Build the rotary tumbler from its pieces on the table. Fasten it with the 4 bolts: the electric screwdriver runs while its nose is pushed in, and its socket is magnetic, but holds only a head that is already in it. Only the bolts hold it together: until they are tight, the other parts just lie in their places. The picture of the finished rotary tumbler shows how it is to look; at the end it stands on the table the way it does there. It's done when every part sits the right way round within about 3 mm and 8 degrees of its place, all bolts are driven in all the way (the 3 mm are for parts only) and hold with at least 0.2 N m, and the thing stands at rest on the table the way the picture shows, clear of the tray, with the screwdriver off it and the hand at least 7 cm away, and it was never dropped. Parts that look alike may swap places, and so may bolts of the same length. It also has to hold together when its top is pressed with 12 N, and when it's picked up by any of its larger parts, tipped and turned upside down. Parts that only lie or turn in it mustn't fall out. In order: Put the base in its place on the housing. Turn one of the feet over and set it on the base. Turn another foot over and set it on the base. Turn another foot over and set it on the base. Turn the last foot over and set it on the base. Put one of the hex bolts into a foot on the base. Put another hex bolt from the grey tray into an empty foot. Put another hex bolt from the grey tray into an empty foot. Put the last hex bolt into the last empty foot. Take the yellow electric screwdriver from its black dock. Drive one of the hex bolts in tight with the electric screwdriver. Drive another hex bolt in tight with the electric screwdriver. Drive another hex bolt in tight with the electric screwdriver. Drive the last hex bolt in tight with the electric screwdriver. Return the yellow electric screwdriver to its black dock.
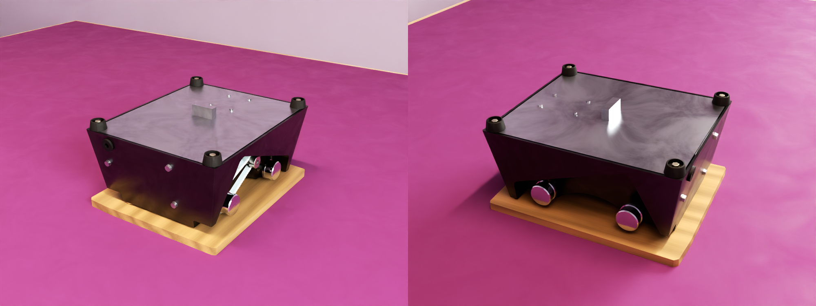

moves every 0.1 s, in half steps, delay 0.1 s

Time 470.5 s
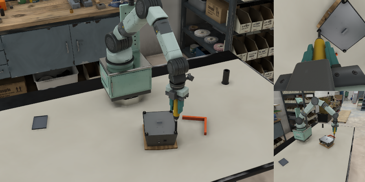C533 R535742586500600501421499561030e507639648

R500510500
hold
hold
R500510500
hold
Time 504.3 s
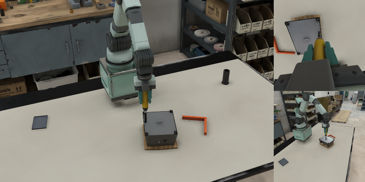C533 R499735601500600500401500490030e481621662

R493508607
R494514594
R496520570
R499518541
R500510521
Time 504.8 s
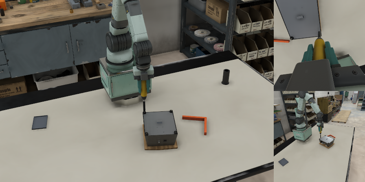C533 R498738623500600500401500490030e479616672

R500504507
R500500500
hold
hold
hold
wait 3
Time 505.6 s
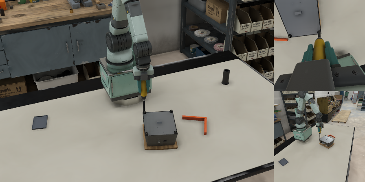C533 R498739626500600500401500490030e479616672

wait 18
R499500502
R500502504
R500504507
R502504508
R502506508
R500506507
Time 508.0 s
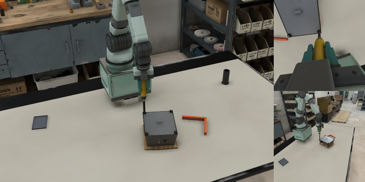C533 R499740627500600500401500490030e479616672

hold
R500500500
R500500500
R500502500
hold
R500500500
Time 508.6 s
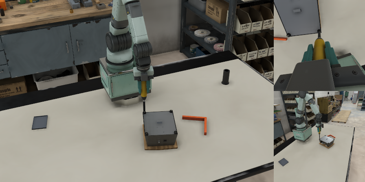C533 R498741628500600500401500490030e479616672

R500500500
R502502501
hold
hold
R502500501500496500500
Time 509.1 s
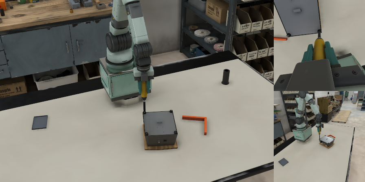C533 R499742628500600500401500490030e480617671

R503500502500488500500
R503500502500476500500
R502500501501468498500
R502500501501462498500
R502500501501460498500
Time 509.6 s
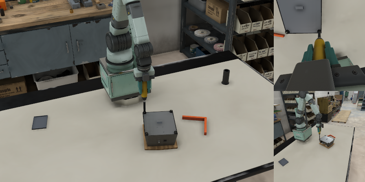C533 R499742628500600500404499472030e479617671

R502500501501458498500
R502502501501460498500
R502500501501460498500
R502500501501460498500
R502500501501462498500
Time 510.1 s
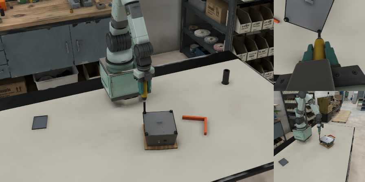C533 R499742628500600500421500439030e478617670

R500500500501468498500
R499500502500476500500
R497500501
R498500499
hold
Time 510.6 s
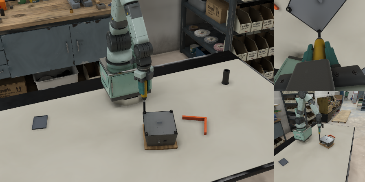C533 R499742628500600500436500423030e477617670

R498500499
R498500499500500500500
hold
hold
hold
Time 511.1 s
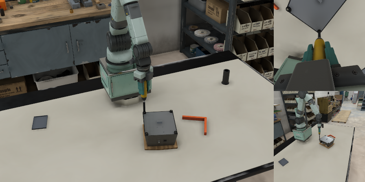C533 R499742628500600500435500424030e477617670

hold
R500502500
R500506500
R499510502
hold
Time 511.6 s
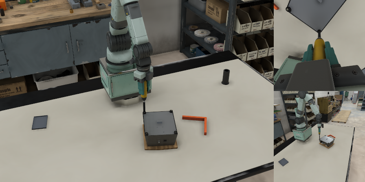C533 R499742628500600500435500424030e477617669

hold
R500506500
R500508500
hold
hold
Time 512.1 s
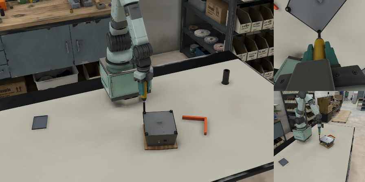C533 R499743628500600500435500424030e477617669

hold
hold
hold
R499508502
hold
